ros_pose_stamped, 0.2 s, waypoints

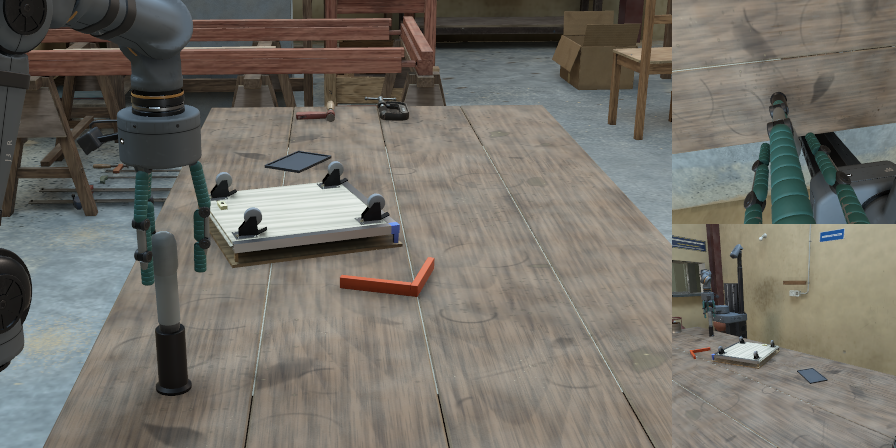R 373 268 180, -1 0 -100, 61 -79 -1, 70. Base. Camera 613 -927 649, -2 94 -33, 100 2 -1
pose: {position: {x: 0.3732, y: 0.2682, z: 0.1801}, orientation: {x: -0.947, y: -0.323, z: 0.007, w: 0.001}}
gripper: {position: 0.0699}
base: {forward: 0.0000, left: 0.0000, turn_left: 0.000}

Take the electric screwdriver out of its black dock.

pose: {position: {x: 0.3732, y: 0.2682, z: 0.1691}, orientation: {x: -0.946, y: -0.323, z: 0.006, w: 0.003}}
